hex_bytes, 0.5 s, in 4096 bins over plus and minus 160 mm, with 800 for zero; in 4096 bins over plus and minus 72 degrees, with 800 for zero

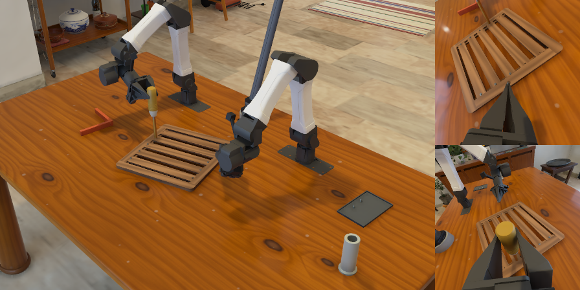R -239 837 1652, 57 40 -72, -78 0 -62, 31. L -13 954 1449, -52 69 51, 86 40 32, 1. Camera 1026, -1 54 84, 100 2 0

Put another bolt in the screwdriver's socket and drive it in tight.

802802804800800800B7C8038048058028017F9FFF
